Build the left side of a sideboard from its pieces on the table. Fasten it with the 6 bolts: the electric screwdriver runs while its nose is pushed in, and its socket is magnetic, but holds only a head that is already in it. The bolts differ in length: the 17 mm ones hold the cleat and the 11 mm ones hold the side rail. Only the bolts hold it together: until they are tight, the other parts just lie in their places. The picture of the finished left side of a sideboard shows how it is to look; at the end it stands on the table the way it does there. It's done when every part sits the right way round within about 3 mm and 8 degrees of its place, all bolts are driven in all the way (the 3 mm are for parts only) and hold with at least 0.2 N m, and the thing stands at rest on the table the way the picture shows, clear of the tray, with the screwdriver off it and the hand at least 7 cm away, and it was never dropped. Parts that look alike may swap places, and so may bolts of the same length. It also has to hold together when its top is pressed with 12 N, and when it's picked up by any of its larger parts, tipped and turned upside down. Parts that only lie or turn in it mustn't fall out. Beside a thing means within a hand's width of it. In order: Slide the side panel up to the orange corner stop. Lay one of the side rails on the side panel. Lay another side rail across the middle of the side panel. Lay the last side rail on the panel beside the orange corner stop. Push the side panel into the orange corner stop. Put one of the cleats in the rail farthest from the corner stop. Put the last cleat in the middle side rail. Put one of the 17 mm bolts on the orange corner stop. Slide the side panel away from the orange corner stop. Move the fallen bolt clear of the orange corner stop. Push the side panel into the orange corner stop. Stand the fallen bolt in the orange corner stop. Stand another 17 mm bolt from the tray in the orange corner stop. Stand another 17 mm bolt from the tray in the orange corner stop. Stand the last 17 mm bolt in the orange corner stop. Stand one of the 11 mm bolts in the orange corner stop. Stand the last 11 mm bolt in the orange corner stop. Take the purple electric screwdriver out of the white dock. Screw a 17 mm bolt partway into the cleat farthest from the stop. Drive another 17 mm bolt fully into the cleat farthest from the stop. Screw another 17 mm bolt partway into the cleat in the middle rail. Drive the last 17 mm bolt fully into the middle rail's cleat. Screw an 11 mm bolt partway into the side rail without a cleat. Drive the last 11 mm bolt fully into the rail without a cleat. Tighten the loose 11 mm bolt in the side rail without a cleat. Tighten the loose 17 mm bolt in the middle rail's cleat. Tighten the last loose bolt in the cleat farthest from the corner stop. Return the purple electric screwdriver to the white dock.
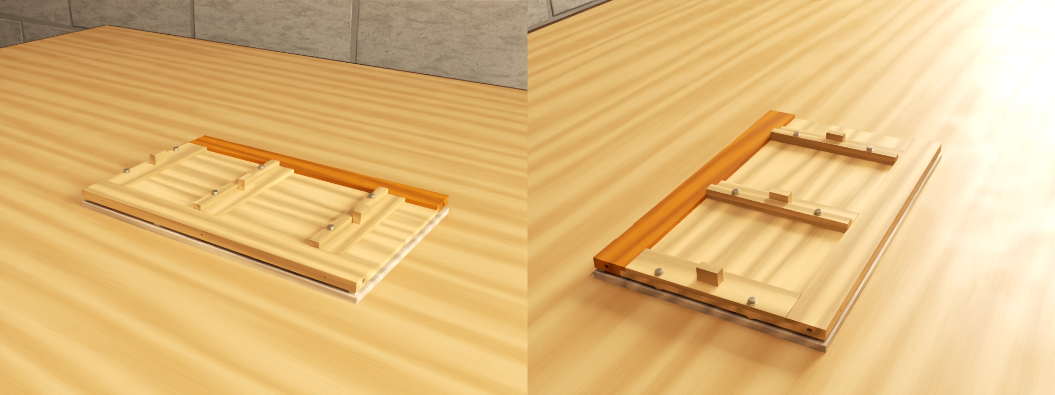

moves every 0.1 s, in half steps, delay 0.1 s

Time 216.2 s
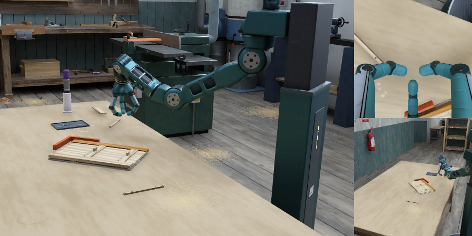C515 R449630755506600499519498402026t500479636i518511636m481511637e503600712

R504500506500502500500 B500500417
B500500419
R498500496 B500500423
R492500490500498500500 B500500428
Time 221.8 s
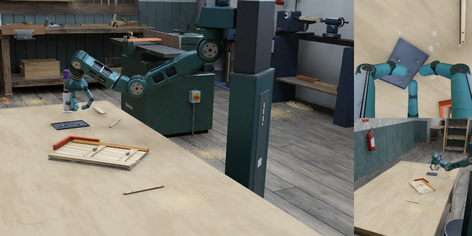C515 R393630764506600501556498417026t500479636i518511636m481511637e460599751

R501500520500504500500 B500500568
R501500526500506500500 B500500561
R502500532500506500500 B500500553
R500500540500506500500 B500500544
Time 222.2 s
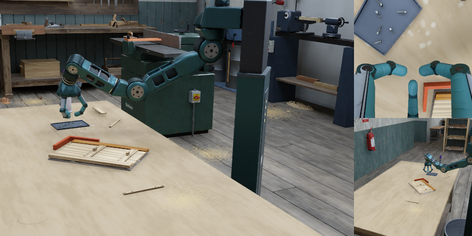C515 R392630735506600503570498428026t500479636i518511636m481511637e461599734

R498500544500508500500 B500500534
R496500550500508500500 B500500524
R495500552500510500500 B500500513
R495500554500510500500
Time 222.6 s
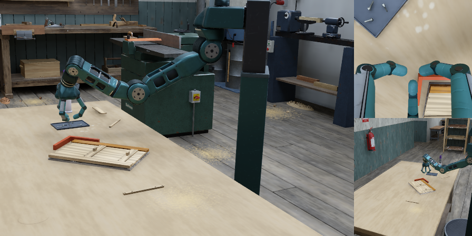C515 R393630727505600503573498432026t500479636i518511636m481511637e461599729

R496500548500508500500
R498500536500506500500
R499500520
R500498508500502500500
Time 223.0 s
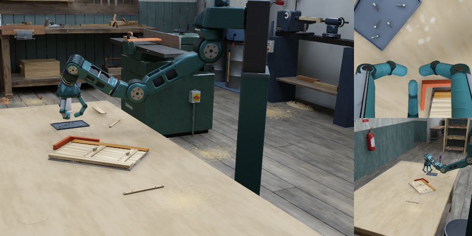C515 R392630735505600503570498428026t500479636i518511636m481511637e460600733

hold
hold
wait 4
R500500502
R499500512
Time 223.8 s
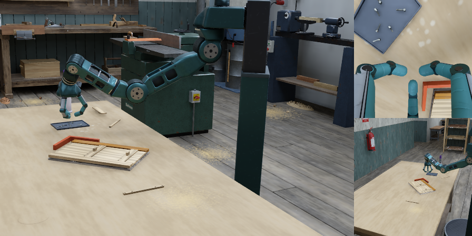C515 R393630737506600502569498428026t500479636i518511636m481511637e460600734

R497500524500502500500
R496500546498504500500
R495498568498506500500
R494498586498508500500
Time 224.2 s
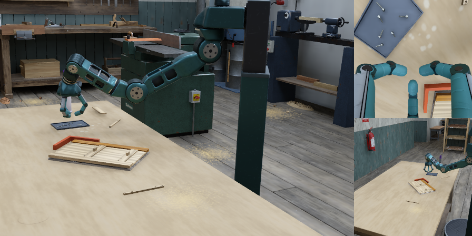C515 R392630742506600502568498427026t500479636i518511636m481511637e460600737

R497496596498508502500
R501498602500508502500
R505498604500508502500
R509498602500508500500
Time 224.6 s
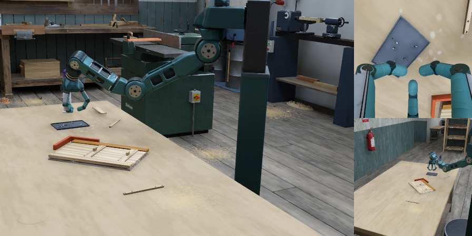C515 R391630761505600501564497423026t500479636i518511636m481511637e459600747

R513496601500508502500
R515496601500508502500
R519498601500508502500
R523498599500508502500
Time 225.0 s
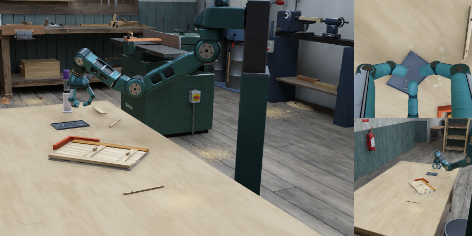C515 R394629783504600500559498419026t500479636i518511636m481511637e460600759

R527498599500508502500
R531498599500508502500
R533496597500508502500
R537496594500508504500
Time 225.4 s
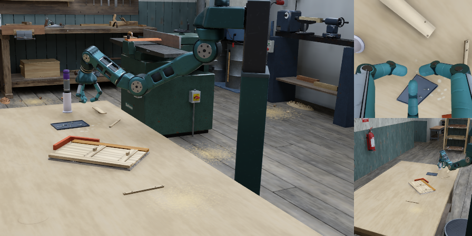C515 R399629803503600499554498416026t500479636i518511636m481511637e463600771

R541498592502508504500
R540500582502508502500
R535498568502508502500
R526496549
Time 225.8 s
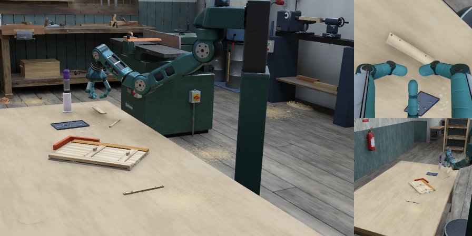C515 R407629822501600500549499413026t500479636i518511636m481511637e468601781

R518498531
R509500514500502500500
R502500504
hold
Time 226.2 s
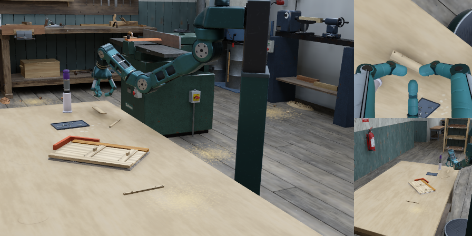C515 R411628830500600500547500412026t500479636i518511636m481511637e470601785

hold
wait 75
Rt500497500i503502500m498501499
R500506496500508500500t500495500i504502500m497502499
R498510494498516500500t500497500i502501500m498501500
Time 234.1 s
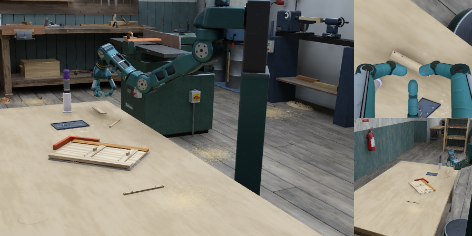C515 R411628830500600500547500412027t500478636i519511636m481511637e470600785

R498508490496526498500t500493500i506503500m494503500
R496502490496534498500t500498500i502501500m498501500
R496506490498538498500t500493500i506504500m494504500
R496514490500538500500t500499500i501501500m498501500
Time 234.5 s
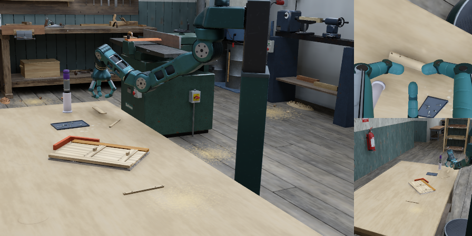C515 R410629828500600498531498405038t500472636i524514636m477514636e468599784

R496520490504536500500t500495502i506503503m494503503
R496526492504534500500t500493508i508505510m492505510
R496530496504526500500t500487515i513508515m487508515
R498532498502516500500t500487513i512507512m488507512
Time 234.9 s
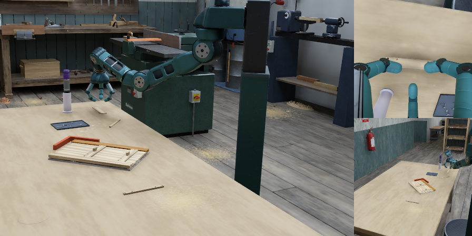C515 R409634826500600499504499400051t500467639i529517640m471517640e466597781

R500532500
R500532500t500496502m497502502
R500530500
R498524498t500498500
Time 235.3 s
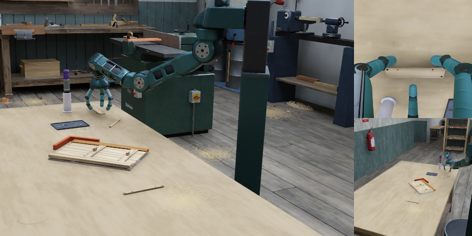C515 R409640826500600500497500400077t500454653i541524652m459524652e466598781

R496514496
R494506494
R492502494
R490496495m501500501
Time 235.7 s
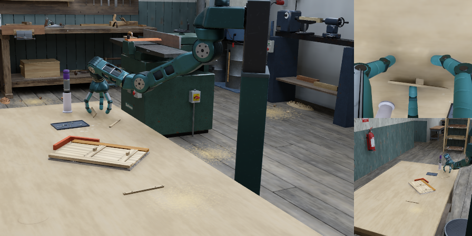C515 R408644826500600500497500400079t500452652i542524652m458524652e466599780

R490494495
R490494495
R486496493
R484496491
